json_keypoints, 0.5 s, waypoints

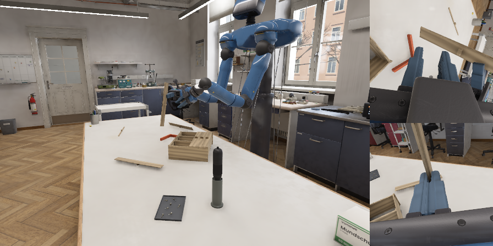R 656 -96 336, 85 52 -14, 52 -85 1, 4. L 636 86 300, 52 -62 -58, 14 -61 78, 26. Base. Camera 1130 1380 501, -37 -90 -23, -92 38 -2
{"right": {"points": [554.5, -158.3, 352.1, 649.8, -86.3, 335.6, 662.2, -106.4, 335.9]}, "left": {"points": [573.2, 160.8, 370.3, 639.0, 72.1, 318.1, 632.5, 99.9, 282.5]}, "base": [0.0, 0.0, 0.000]}

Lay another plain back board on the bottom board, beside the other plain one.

{"right": {"points": [568.0, -82.6, 319.8, 652.2, 3.6, 317.8, 663.0, -9.5, 307.2]}, "left": {"points": [573.2, 161.6, 370.1, 639.0, 72.8, 318.1, 632.5, 100.6, 282.5]}}
